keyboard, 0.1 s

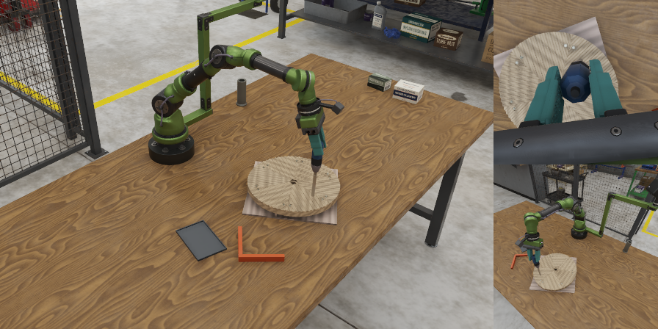R 230 837 1307, 29 95 -8, -31 1 -95, 31. Camera 1079, 1 57 82, 100 -2 0

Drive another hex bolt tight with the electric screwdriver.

> d7 w3 x31
